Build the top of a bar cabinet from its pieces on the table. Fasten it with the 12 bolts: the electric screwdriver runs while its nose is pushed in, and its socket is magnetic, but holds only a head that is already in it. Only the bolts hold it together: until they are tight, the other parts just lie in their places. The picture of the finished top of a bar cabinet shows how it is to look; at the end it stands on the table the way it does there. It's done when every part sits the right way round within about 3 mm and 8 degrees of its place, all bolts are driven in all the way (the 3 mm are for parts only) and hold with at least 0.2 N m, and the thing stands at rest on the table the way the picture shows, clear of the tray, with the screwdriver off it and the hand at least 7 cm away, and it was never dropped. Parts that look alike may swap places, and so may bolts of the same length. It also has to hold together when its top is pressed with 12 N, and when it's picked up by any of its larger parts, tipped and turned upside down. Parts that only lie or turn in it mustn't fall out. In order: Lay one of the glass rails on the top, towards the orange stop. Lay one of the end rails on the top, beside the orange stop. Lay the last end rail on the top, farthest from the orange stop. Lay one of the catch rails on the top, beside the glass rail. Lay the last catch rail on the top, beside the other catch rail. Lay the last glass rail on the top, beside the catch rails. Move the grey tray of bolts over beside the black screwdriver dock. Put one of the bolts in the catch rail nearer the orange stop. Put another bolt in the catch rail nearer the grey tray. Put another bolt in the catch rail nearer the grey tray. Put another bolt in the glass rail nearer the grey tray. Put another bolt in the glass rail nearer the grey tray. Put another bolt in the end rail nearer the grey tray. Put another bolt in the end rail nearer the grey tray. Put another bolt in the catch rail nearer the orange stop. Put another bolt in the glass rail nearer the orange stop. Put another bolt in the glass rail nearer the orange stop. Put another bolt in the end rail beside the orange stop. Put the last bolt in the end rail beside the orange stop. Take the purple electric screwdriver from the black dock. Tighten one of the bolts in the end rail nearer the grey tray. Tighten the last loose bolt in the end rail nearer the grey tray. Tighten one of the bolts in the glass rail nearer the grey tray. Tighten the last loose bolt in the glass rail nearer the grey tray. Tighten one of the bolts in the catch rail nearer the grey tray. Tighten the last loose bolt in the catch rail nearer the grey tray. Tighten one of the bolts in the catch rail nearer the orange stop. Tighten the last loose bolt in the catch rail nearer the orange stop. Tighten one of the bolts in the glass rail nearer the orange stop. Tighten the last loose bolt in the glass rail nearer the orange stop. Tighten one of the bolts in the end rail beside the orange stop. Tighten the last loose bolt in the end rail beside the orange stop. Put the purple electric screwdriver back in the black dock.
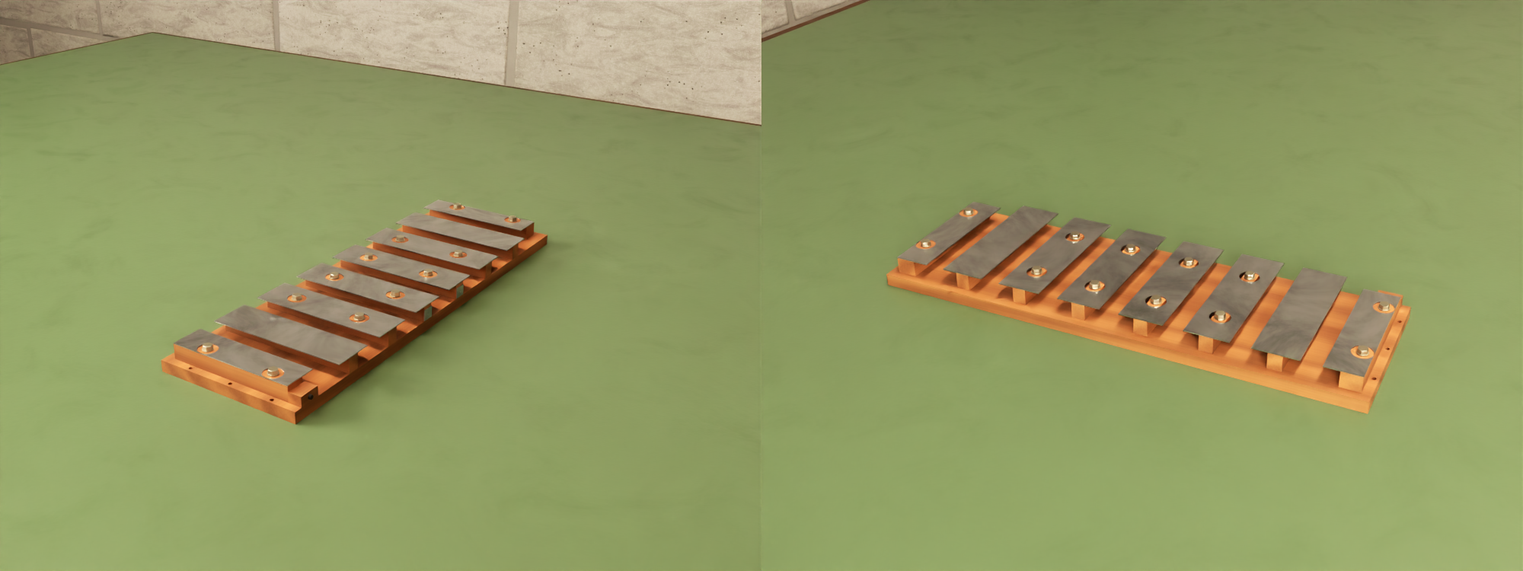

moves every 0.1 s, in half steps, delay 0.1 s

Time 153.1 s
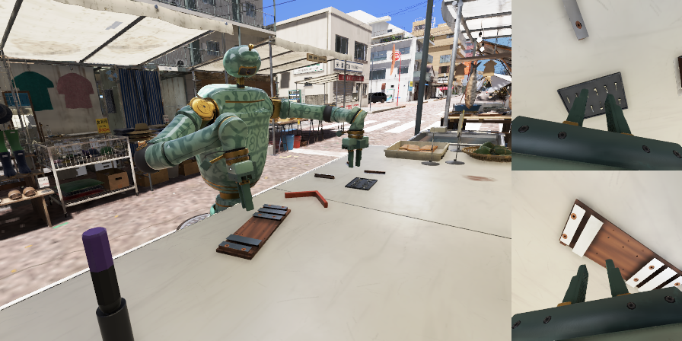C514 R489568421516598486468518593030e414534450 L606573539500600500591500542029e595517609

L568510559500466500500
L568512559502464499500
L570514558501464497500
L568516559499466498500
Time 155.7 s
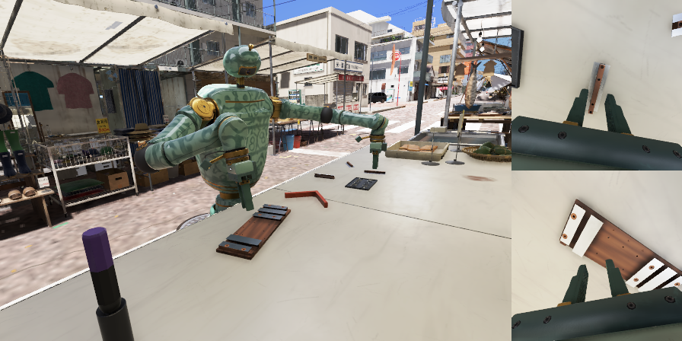C514 R489568421516598486468518593030e414534450 L641585568500600501550499587029e594520622

L498520501
L500514500
L500510500
hold
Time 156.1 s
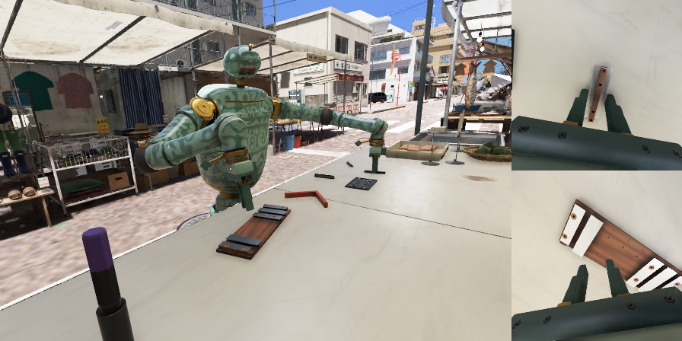C514 R489568421516598486468518593030e414534450 L641589568500600501550499587029e594522621

hold
L498498501500500500471
hold
hold
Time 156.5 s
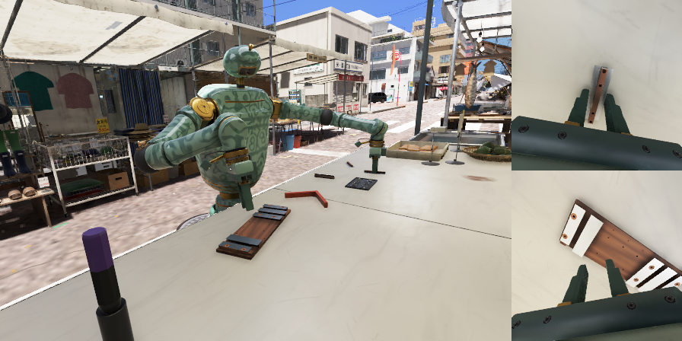C514 R489568421516598486468518593030e414534450 L641589568500600501550499587008e594522621

hold
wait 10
R501498502502502499500 L500496500
R504496509505504496500 L501490502
R513492521510510492515 L498480501498500501500
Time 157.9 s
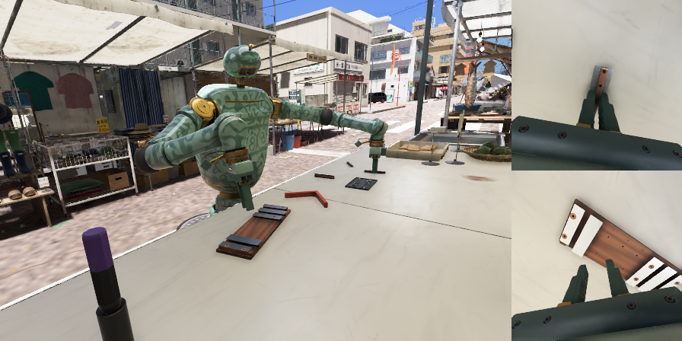C514 R489567421516598487469517594030e415534450 L641589568500600501550499587008e594522621

R520484535519518488500 L496468500
R526478545526522483528 L491460495497496503500
R533476556533528481500 L478458487494488507500
R538476564539532478514 L463462478490480513500
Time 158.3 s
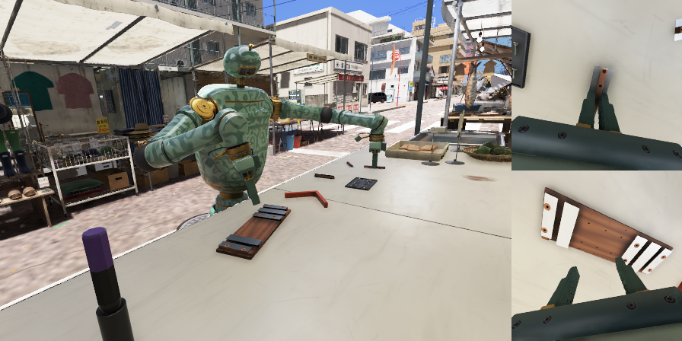C514 R495563431528596502488501599060e414533449 L638581566498600498546503589008e594519624

R539478566541532479500e500510504 L449468469484472519500
R539480566545530482515 L436472458480464525500
R542482567545528484500 L429478455479460530500
R542482567546528486514 L423482453481460533500
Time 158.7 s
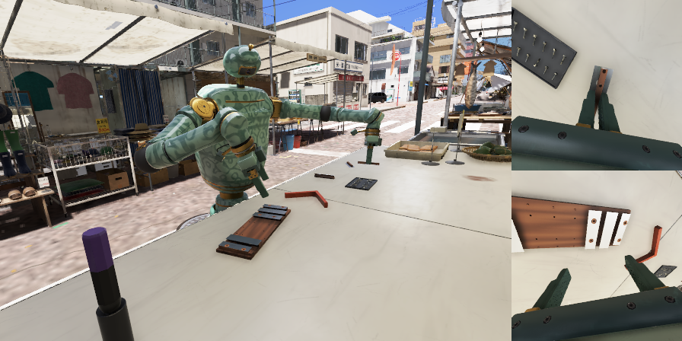C514 R505559446543587524509469595089e415535450 L625575558484597482519521596008e593517628

R541482566547526488500 L423482451482460535500
R540484564549524489507e509532512 L423480451482460537500
R541488566551524493500 L423480451483460539500
R541490566552522495500 L425480450486462542500
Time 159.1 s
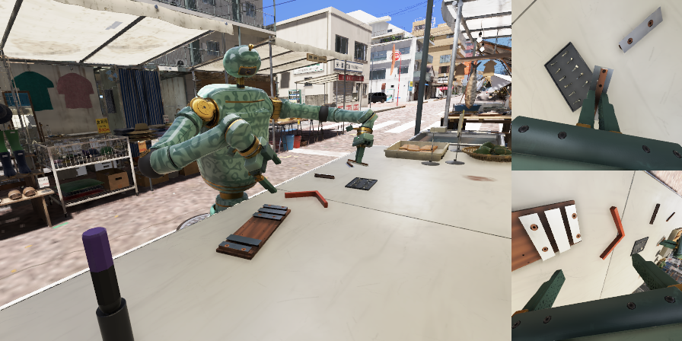C514 R514556460556570544523436573110e417541452 L608571547467587463482533593008e592518632

R541490566552518497500 L427480451489464543500
R542492567553516498500e521546522 L425480450490466545500
R542494567554514500500 L423480451490468547500
R540494564554512500500 L423480451490470547500
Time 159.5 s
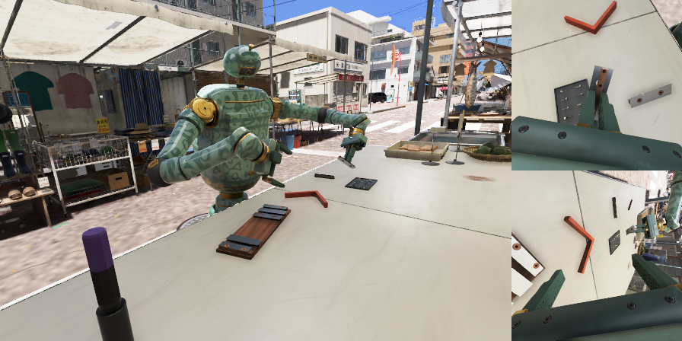C514 R524554475563548561530413538110e421550456 L592567536453570447449528581008e591521633

R538498564555510502500 L425480450493472548500
R536502565553506505500 L425480450495474552500
R538504564553504505500 L423482451495478553500
R539504560552502505500e534550547 L423482453497480553500
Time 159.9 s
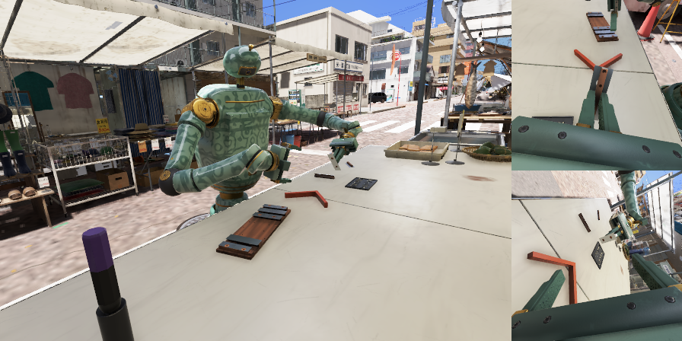C514 R531554487566526571534406503110e426558461 L577563527443551435429510570008e590525632

R535506555547500505500 L425480450499482552500
R526504545538500504500 L425478452499484552500e483558479
R519504531526500505500 L425478452498486555500e472580477
R512500519514498503500 L429480455500490554500e464584473
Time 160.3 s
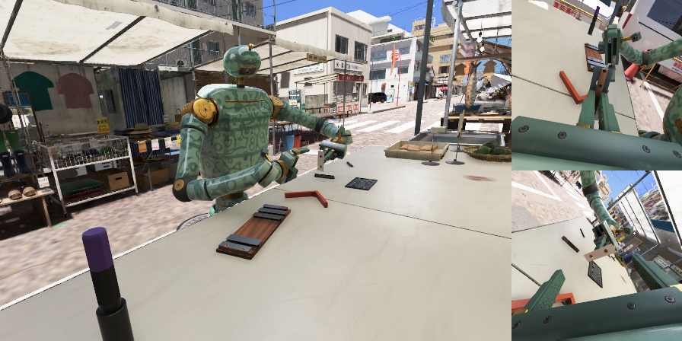C514 R539555499565503576538412470110e433568472 L558558515436522427424475559008e587539627

R504498509506500500500 L434484459500494549500e460580470
L446488466498494539500e462568474
L461490477500496528500
R500500500 L476494488500498517500
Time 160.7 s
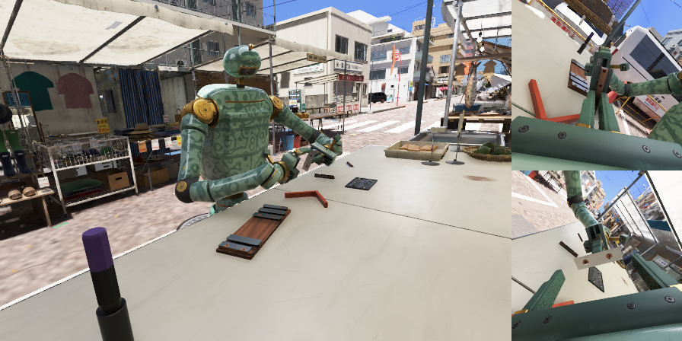C514 R540555500565500576538413468110e434569473 L546555507435503424432453556008e579552621

L490498495
L497500499
L500498500500500500500
hold
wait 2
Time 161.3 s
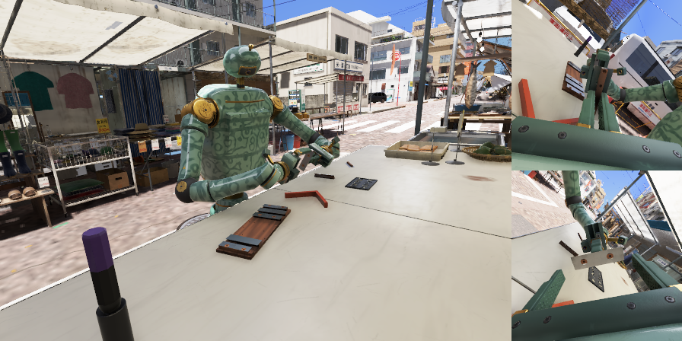C514 R540555500565500576538413468110e434569473 L545555506435501424434450556008e579553621

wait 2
R501498504
R506498509
R510498513502498499500
R511496517501498497500
R514496520
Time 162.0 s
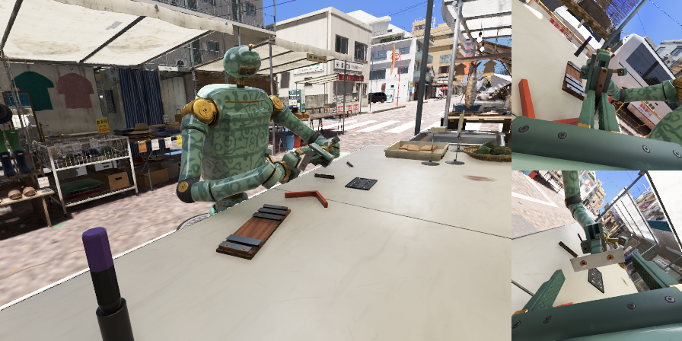C514 R541555502565500576538413468110e435569473 L545555506435501424434450556008e579553621

R514498520
R514498518
R511498517
R507498512
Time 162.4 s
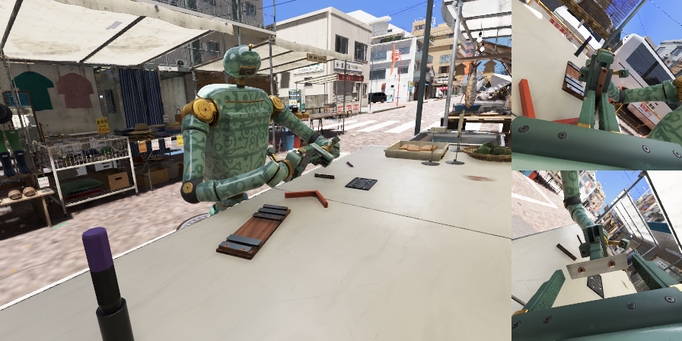C514 R544555506565499576537413468110e439570475 L545555506435501424434450556008e579553621

R503500507
R501500504
hold
hold
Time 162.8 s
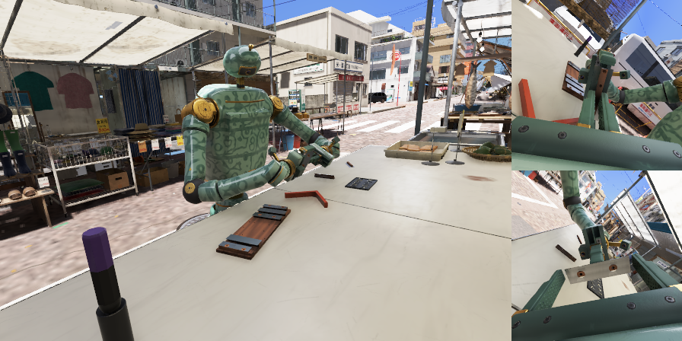C514 R545555508565499576537413468110e440571475 L545555506435501424434450556008e579553621

R500498500500500500460
R500498500500500500460
R498500501500500500460
R498500501500500500490
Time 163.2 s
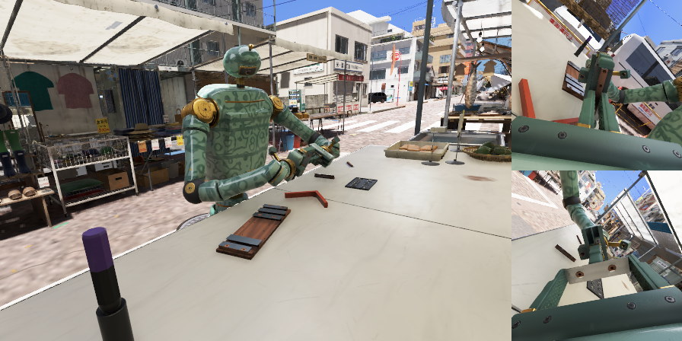C514 R546555508565499576537413468096e440571475 L545555506435501424434450556008e579553621

R498500501500500500490
R498500501500500500490
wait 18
L500498500500500500521
hold
hold
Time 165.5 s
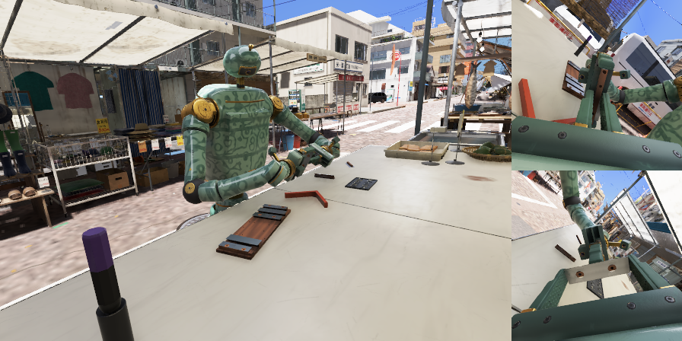C514 R545555508565499576537413467096e440571476 L545555506435501424434450556029e579553620

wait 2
L502500506
L508500514
L517500526e492504523
L527500535
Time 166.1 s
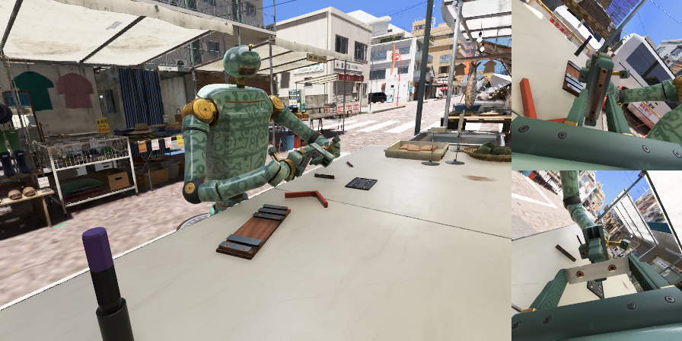C514 R545555508565499576537413468096e440571475 L546555508435501424434450556029e578553623

R497500499 L534500543e488504535
R495500493 L538500547e483506539
R489502483498500505500 L539500549500500494500
R481508473494500513500 L541498550498500484500
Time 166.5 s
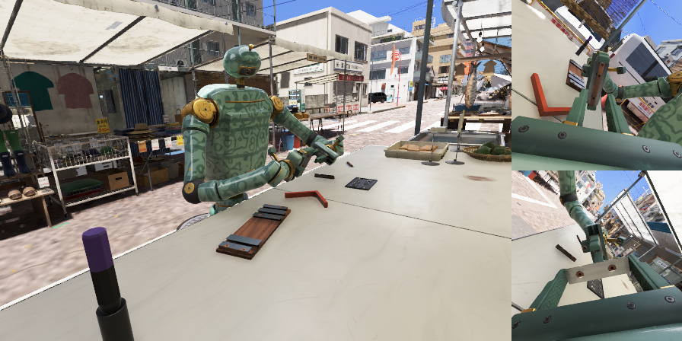C514 R545555507565500576538413468096e438570474 L554555518435501424433451556029e576553632

R469514460489500521500 L542496548498500473500
R462520446486502531500 L543496543499500464500
R456524438483504539500 L544494541500500455500
R453526435479504545500e466434440 L546496540499502449500
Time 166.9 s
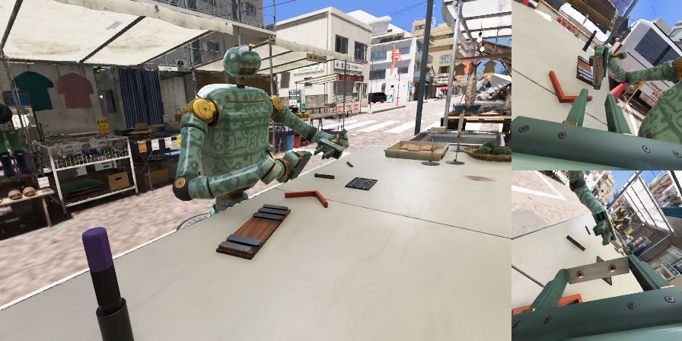C514 R538559496564519574554420474096e431560463 L564555528438515423423468556029e579543641

R452528433478506547500 L546496540500506446500
R453528435478508547500 L547496537501508448500
R455528434477512546500 L545498538502508450500
R455528434475514546500 L544502541504510449500
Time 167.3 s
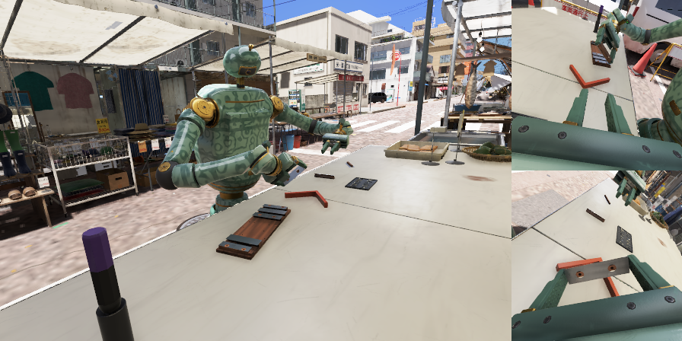C514 R527565481555552565578441482096e425545452 L575554537446539426419501559029e581533647

R454528432474514544500 L544502541505514448500
R452530428474516543500 L548502539506516450500
R452532428473518541500 L548504539507518452500
R451530431471520541500 L547508542509520451500
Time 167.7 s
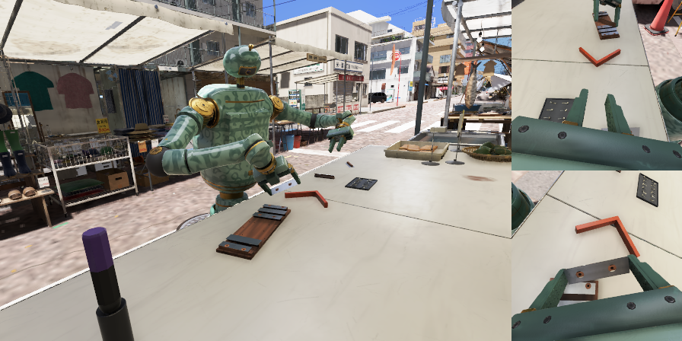C514 R518571468542576549591463481096e423536448 L584555545456558432430525567029e582528649

R452528433470522540500 L546508540510522453500
R454528432470522538500 L546508540512522454500
R455528434469520536500 L546512540515524456500
R456528438470520533500 L545514538515526457500
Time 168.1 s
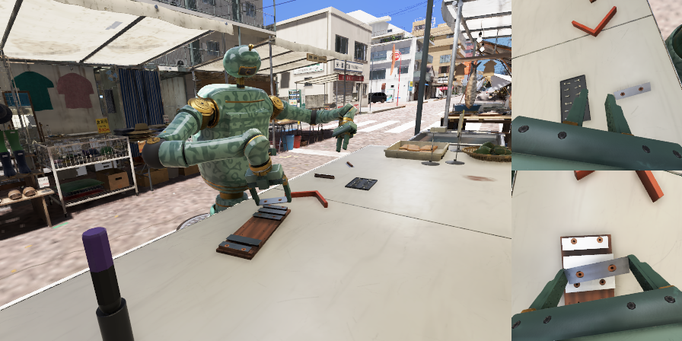C514 R508578452522594525594486470096e423530445 L595556554471577443454541579029e582523651

R464522447474518527500 L546516540516528459500
R474516461478514521500 L546516540519528460500
R484510476485508512500 L544518541520530462500
R491506488492504507500 L544518541522530463500
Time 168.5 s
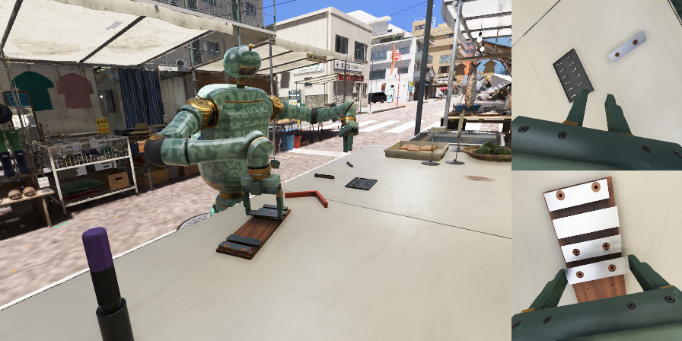C514 R499583440502600502591499458096e426528444 L607560563489591460490539591029e583521651

R494502496 L546518540525532464500
L547520537525532466500
L543520533522530470500
L535518529520526475500
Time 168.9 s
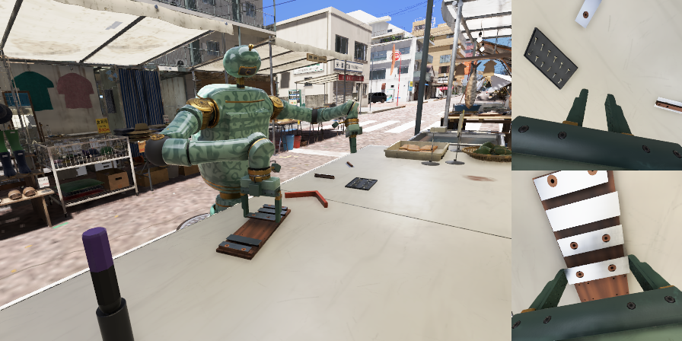C514 R498584438499600500590501457096e426528444 L616564571504597476519523595029e583522650

L524514523517518483500
L517508515511510489500
R500500500 L509504507506506493500
L501500504
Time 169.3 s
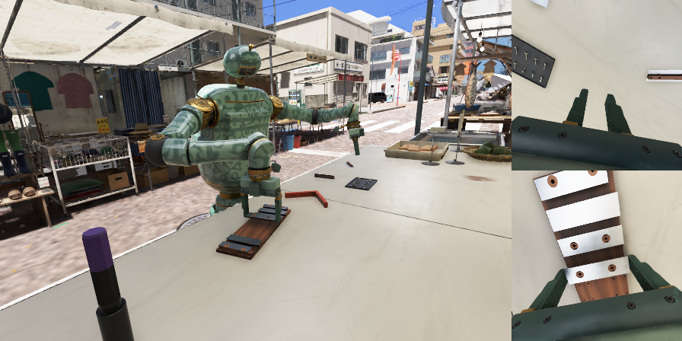C514 R498584439499600500590501457096e426528444 L622567576515598486536507593029e584523649

hold
hold
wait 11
R499502503
R501506502
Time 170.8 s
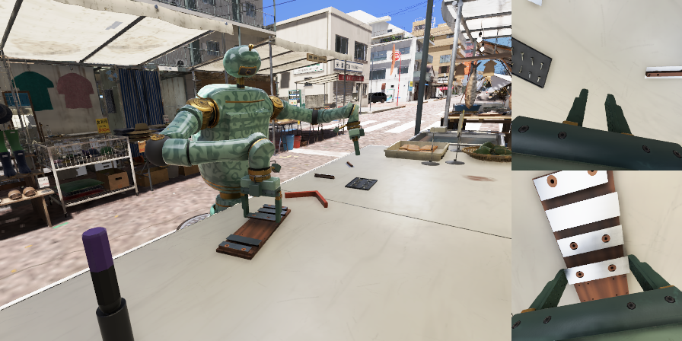C514 R498584439500600500590501457096e426528444 L622568576516598487536507593029e584523649

R501508502
R501508502
R499508503
R498508501
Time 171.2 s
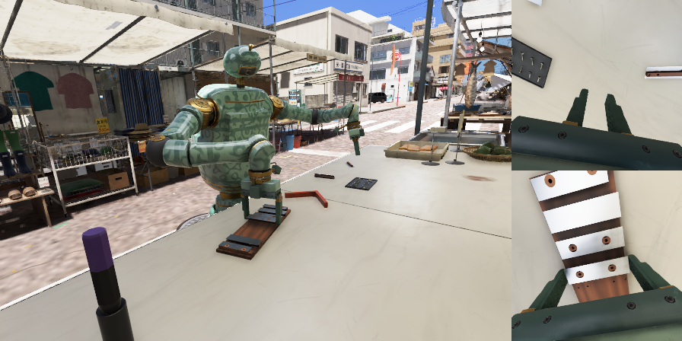C514 R499586439500600500590501457096e426529444 L622568576516598487536507593029e584523649

R500508500
R500508500e500512504
R500508500
R498508501
